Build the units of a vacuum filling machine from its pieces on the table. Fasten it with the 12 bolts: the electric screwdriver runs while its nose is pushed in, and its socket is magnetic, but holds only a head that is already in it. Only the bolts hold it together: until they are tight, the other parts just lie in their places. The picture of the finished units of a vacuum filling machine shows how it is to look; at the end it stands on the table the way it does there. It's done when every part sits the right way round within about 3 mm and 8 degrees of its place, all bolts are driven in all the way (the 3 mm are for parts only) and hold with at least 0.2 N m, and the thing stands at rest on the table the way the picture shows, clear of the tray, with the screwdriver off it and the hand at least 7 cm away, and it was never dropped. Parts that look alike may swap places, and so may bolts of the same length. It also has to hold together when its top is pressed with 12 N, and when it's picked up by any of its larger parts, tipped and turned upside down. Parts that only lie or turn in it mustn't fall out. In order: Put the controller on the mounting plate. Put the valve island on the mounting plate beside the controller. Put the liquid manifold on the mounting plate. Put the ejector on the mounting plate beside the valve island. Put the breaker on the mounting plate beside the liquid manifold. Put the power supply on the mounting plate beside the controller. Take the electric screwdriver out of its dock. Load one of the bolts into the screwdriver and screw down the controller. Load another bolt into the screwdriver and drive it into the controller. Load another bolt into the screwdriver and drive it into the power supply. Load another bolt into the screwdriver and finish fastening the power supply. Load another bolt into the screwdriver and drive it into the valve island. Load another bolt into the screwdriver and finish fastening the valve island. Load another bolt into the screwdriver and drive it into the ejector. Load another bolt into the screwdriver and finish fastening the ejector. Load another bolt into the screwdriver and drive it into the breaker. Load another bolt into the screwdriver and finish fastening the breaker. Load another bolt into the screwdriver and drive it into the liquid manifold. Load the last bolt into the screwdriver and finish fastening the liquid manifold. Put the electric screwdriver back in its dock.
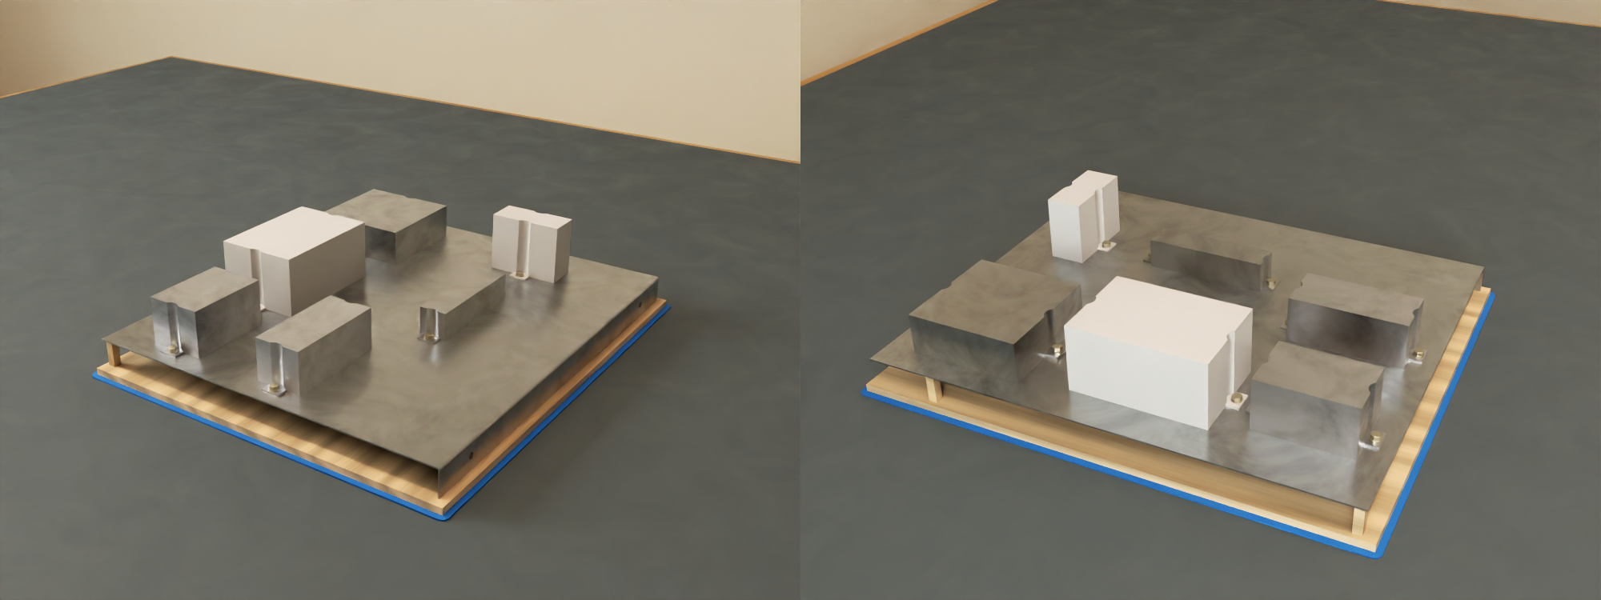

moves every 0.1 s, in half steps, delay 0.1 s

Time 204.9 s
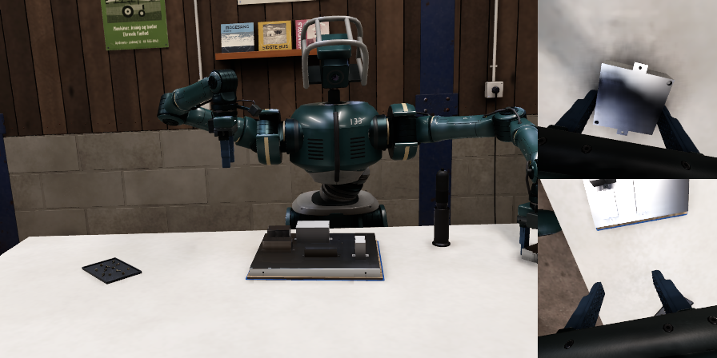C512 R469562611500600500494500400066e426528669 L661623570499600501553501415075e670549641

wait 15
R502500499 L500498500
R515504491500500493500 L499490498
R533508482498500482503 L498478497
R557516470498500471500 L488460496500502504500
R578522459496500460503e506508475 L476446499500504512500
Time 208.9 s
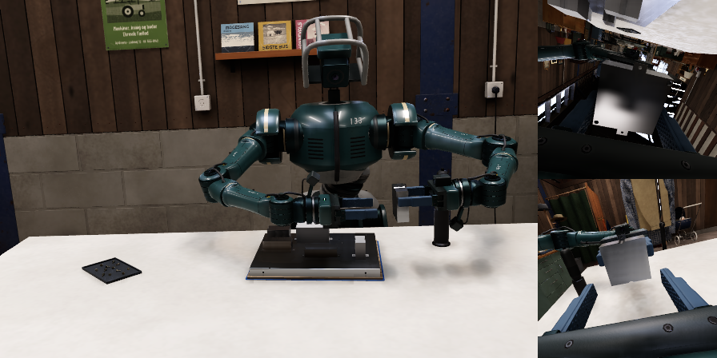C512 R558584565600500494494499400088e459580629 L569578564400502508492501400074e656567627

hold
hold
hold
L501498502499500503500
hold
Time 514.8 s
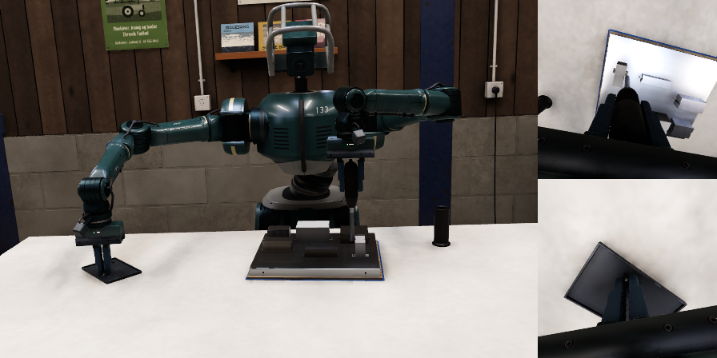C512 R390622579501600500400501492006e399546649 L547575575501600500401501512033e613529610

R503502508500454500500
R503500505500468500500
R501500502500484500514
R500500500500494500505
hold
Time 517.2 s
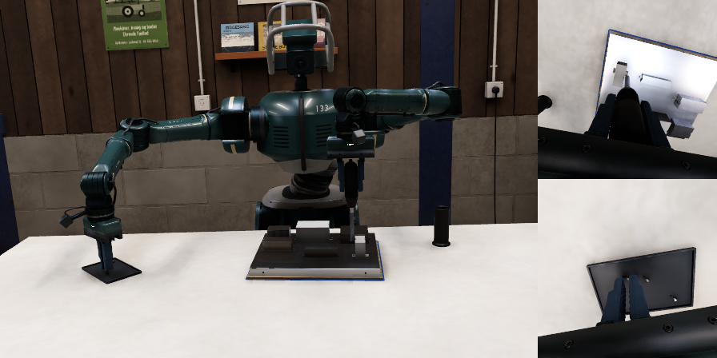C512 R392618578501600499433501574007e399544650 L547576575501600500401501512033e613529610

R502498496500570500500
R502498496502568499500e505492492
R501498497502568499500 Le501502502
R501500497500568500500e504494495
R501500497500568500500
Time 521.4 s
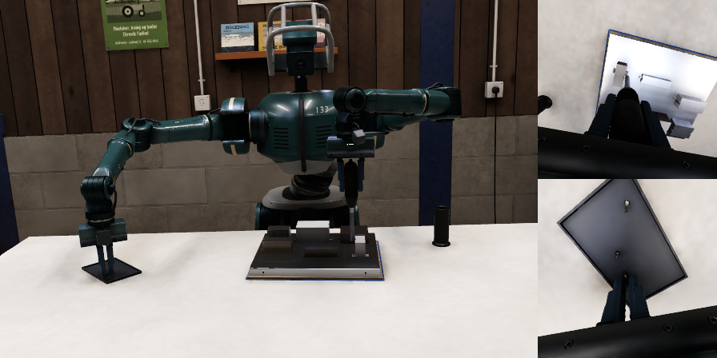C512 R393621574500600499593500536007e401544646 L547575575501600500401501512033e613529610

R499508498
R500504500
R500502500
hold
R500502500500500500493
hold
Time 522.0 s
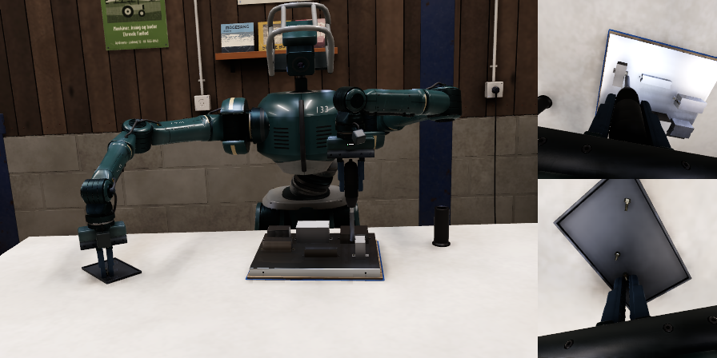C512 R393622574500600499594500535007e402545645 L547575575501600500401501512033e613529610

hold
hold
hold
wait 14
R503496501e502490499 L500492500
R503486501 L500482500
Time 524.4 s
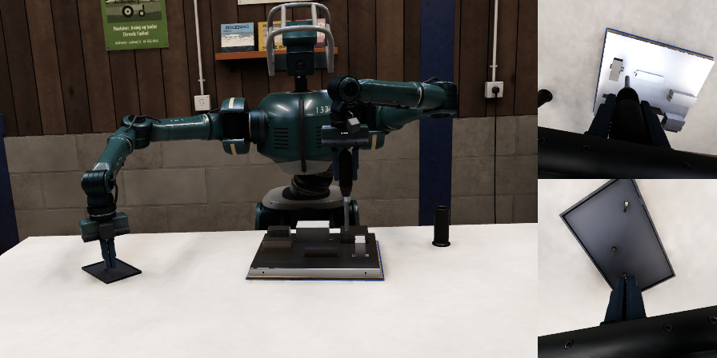C512 R395617574503600500589497545002e401541647 L544569576501600500401501511033e609525610

R549490514496436482500 L424468537500486500500
R550488516493436481500 L427468538500484500500
R550488516492436479500 L425468539498486501500e439468500
R551490513489436479500 L423468538498486501500
R551490513489438479500 L423468538501486502500
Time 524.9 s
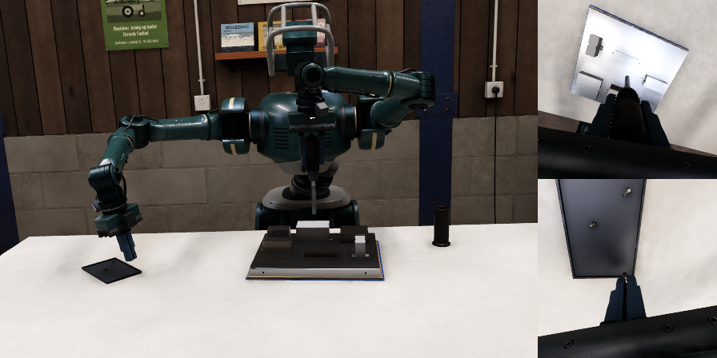C512 R409613579521598502544488589002e399542651 L523559587501600500400501497033e593518608

R551492513486438478500 L423470538501486502500
R549494514484436477500 L421470539500486500500
R547492516481438477500e495502508 L424472540500486500500
R549490514479440478500 L428474540500486500500
R549490514476442477500 L443484530498488501500
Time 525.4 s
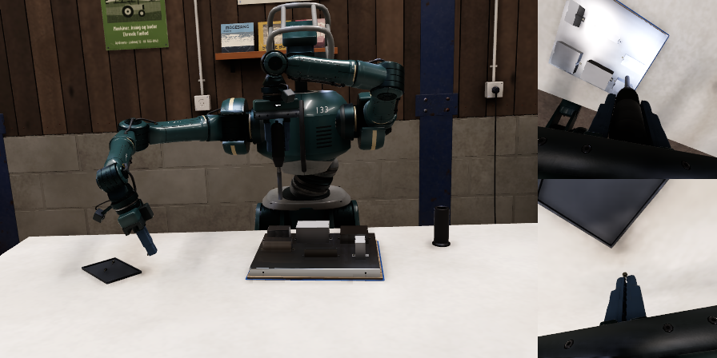C512 R422611583538592507486499599002e398544652 L502552598501600501401501484033e574511610

R550492516474442476500 L463498520
R550490516471442476500 L483504511501496502500
R552488515471442476500 L496508505
R551490513471446476500 L502506499500500500500
R552492515468446475500
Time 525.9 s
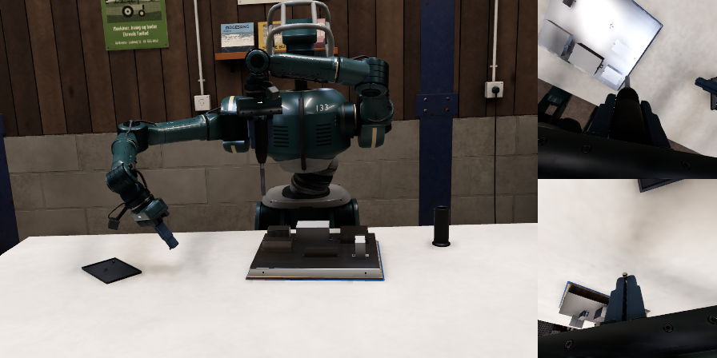C512 R435608587553585509441529575002e397547655 L493551603501600501403501477033e566510612

R549490514465448474500
R547488516463448474500
R547488516460450473500
R549488514460452473500
R549490514460454473500
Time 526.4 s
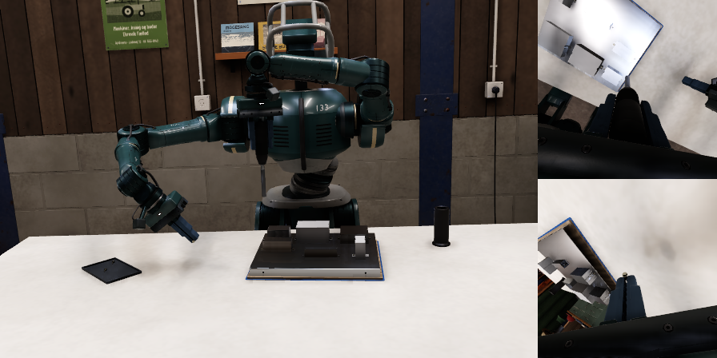C512 R448606591566574512426562526002e396550656 L493551602501600500403501478033e566510611

R548490513457454472500
R548490513454456472500
R546490514453458473500e500508500
R547488516453460473500
R546486514452462471500
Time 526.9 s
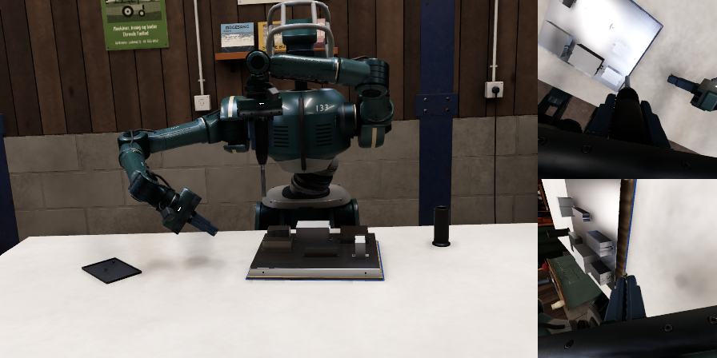C512 R460603595578561515445577469002e396554656 L493551602501600500403501478033e566510611

R548488513449464470500
R550490512449466470500
R548488513447468472500
R545486512447470472500
R543488513444472471500
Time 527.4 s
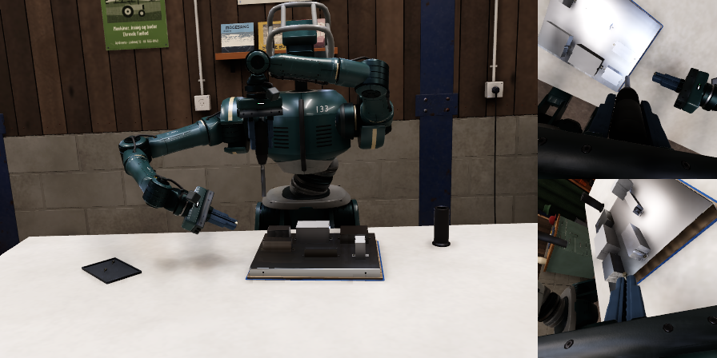C512 R473600598587547516482561423002e397559656 L493551602501600500403501478033e566510612

R544488515444474471500
R546488514444476471500
R547488511447478472500e507522493
R544490510458484477500
R539492509469490484500
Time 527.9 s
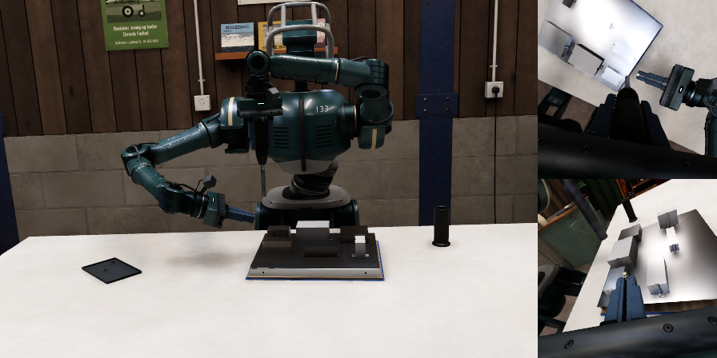C512 R484598601593533517511520403002e399565656 L493551602501600500403501478033e566511612

R529496508482494490500
R517498504
R508498502
hold
hold
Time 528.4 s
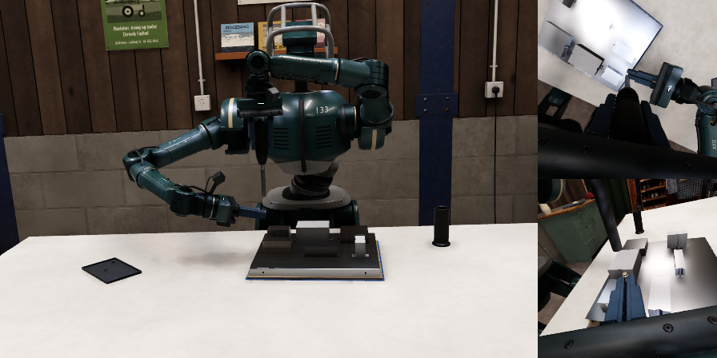C512 R492596602595526518519499402002e400568655 L493551602501600500403501478033e566511612

R500500500498500501500
hold
hold
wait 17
R500494500500496500500
R498486501500492500500
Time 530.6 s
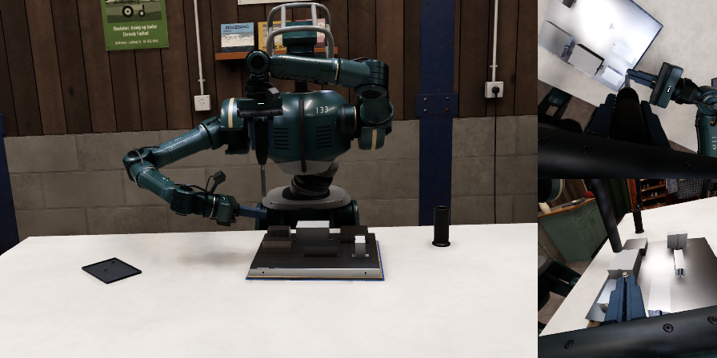C512 R492596603595527518519499402002e400568655 L493551602501600500403501478033e566511612

R500478500500488500500
R500472500500486500500
R499472498500488500500
R500476500500490500500
R500482500
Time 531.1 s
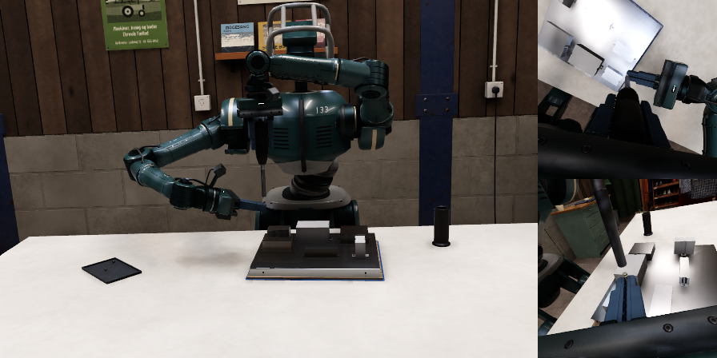C512 R492591602593527526528499404002e402566651 L493551602501600500403501478033e566511612

R499488498500500500500
R499492498500506500500
R500494500500510500500
R499498503500512500500
R498500501500512500500
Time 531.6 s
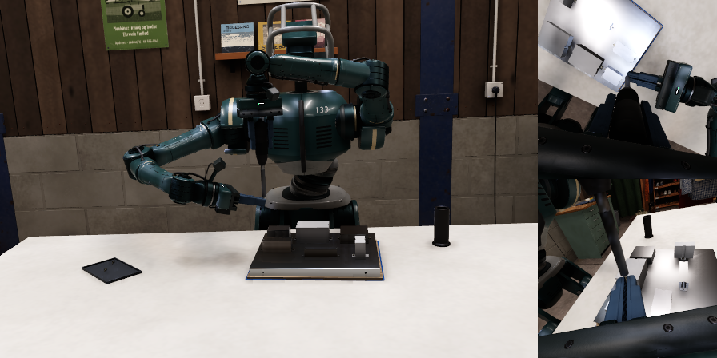C512 R492587602593527526527499404002e401565651 L493551602501600500403501478033e566511612

R498500501500510500500
R500500500
R500500500500496500500
R500500500500488500500 L500498500
R500498500500486500500
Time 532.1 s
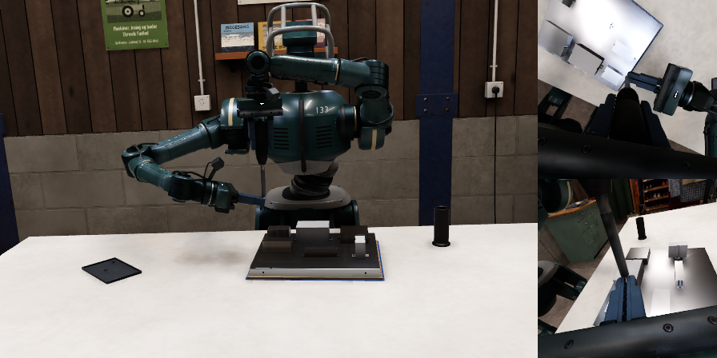C512 R492587602594527521522499402002e400565654 L493551602501600500403501478033e566511612

R500498500500488500500
R500498500500492500500
R500500500500494500500
hold
hold
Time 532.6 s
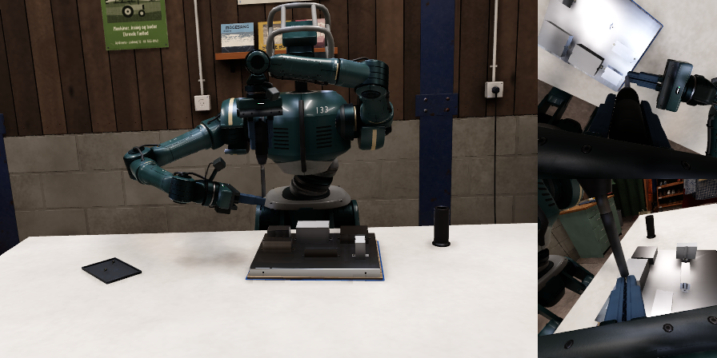C512 R492587602592527530531499405001e402566650 L493551603501600500403501478033e566511612

hold
hold
hold
hold
hold
hold
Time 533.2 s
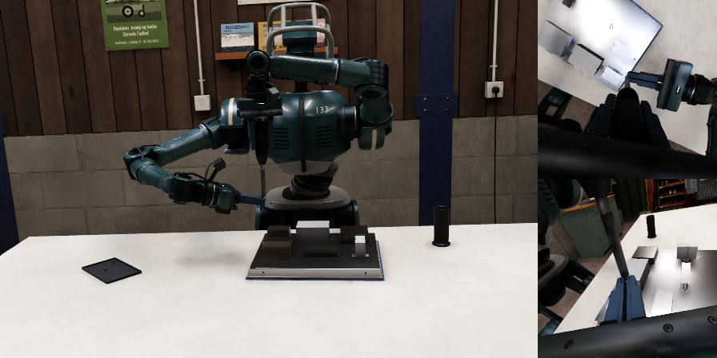C512 R492587602592527530531499405002e402566650 L493551602501600500403501478033e566511612

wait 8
R500500500500500500515
R500500500500500500507
hold
hold
hold
R493506500502502503500 L503492501
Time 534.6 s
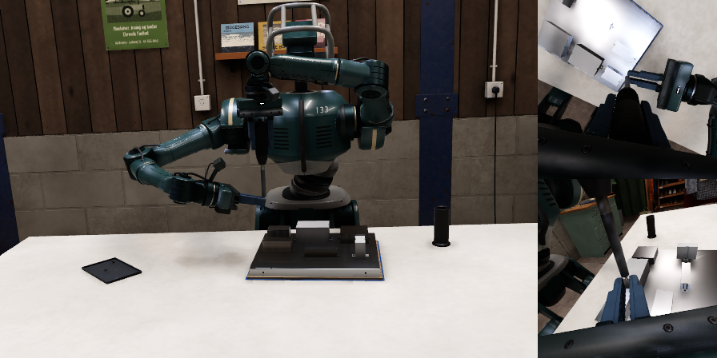C512 R492587602592527530531499405008e402566650 L493551602501600500403501478033e566511612

R486516500505504509500 L506486499
R463524502514508519500 L526488489500504500500
R440532502524512532500e481470519 L549496477500508500500
R418532501531518542500 L569506467500510500500e565506488
R405528502534522547500 L579516461500512500500
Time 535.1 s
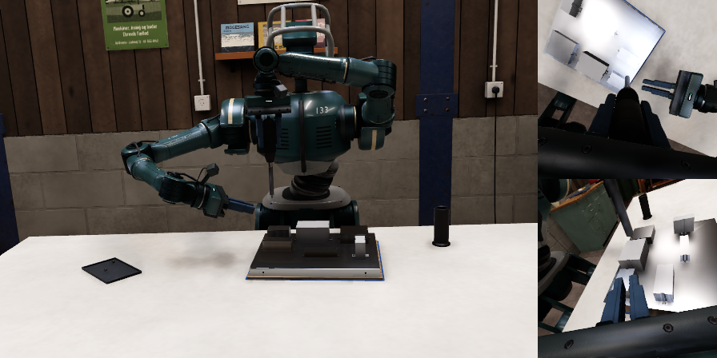C512 R482593602588539528523517404008e400562653 L500550599501600500402501481033e571511611

R401524500535526549500 L581522460500514500500
R398526495533530550500 L584526460502514499500
R397528493530534549500 L585524462502514499500
R396530499528536549500 L587524463500514500500
R397528500527540547500 L588524464499514498500e575520508
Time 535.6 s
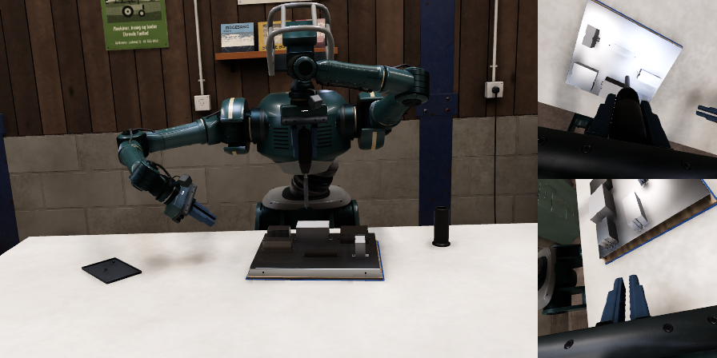C512 R455600602571567522482547413008e395554661 L523556588501600500400501494033e591517608

R397528500524542546505 L590526463499514498500
R398528499521544546500 L589526461500514500500
R397528498518546545500 L588526460500514500500
R395528497514550545497 L580528462500514500500
R395526497510550543500 L572530468500512500500
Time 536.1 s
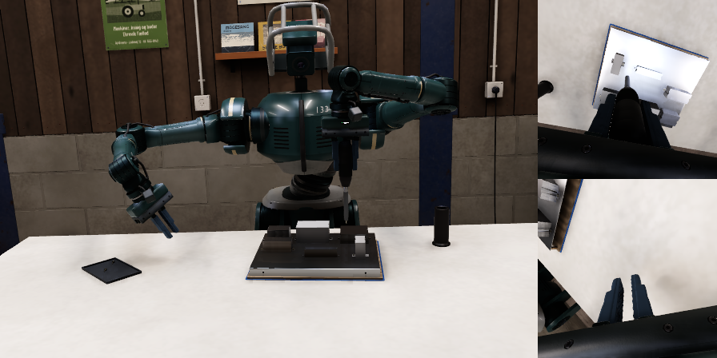C512 R427607602545588514432544442012e392550668 L546564578501600500400501507033e610524611

R395522497507552542500 L552536477499508498500
R395520497505552542500 L530544488
R397522498500552538500 L514546496500502500500
R401526495496552535500 L504542500e508514502
R419530498497542530505 L501528502
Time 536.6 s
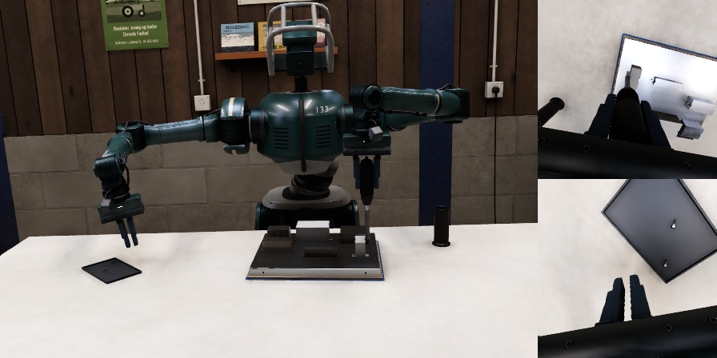C512 R400612601514599503402514485009e391549673 L556575574501600500401501513033e619531613

R442530498496530521500 L501514502
R468522498497516511500
R489512502499506506497 L500500500
hold
hold
